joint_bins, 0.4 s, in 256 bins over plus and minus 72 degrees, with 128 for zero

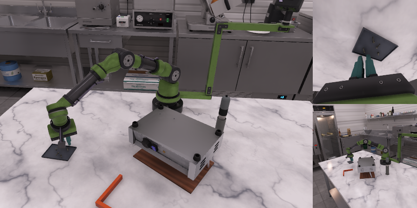R joints 43 57 1 60 -45 83 91, 352 -420 36, -29 -18 -94, 53 -85 0, 11. Camera 1017 -8 666, -85 -4 -53, -6 100 2

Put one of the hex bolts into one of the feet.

128 129 128 128 128 127 128 30
